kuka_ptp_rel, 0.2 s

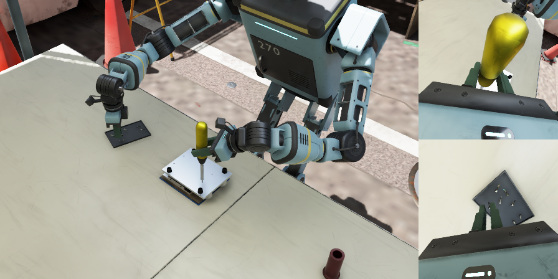R joints 82 31 -49 61 -125 94 66, 619 -328 42, -1 0 -100, -73 -68 0, 11. L joints 69 24 -35 93 -103 64 -34, 597 51 188, 30 -81 -51, -94 -35 0, 35. Torso joints 419. Base. Camera 1340 746 1136, -56 -49 -67, -66 75 0

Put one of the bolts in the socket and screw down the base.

L: PTP_REL {A1 -0.25, A2 -0.03, A3 -0.06, A4 -0.24, A5 0.02, A6 -0.25, A7 -0.41}
L: GRIP(25.3)
